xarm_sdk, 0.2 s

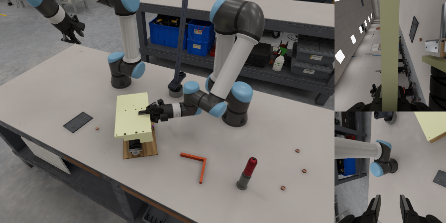R 365 -343 491, -55 -11 -83, 82 12 -56, 34. L 415 14 171, 58 -81 -1, 3 3 -100, 14. Camera 1020 484 911, -63 -35 -69, -46 89 -2
right.set_servo_cartesian([365.1, -342.8, 491.1, -146.2, 1.6, 99.4])
right.set_gripper_position(339)
left.set_servo_cartesian([414.9, 14.1, 171.1, -90.4, 2.0, -144.4])
left.set_gripper_position(135)

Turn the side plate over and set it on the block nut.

right.set_servo_cartesian([365.1, -342.7, 491.2, -146.1, 1.6, 99.4])
left.set_servo_cartesian([413.8, 17.7, 147.8, -89.3, -0.6, -144.2])
left.set_gripper_position(0)
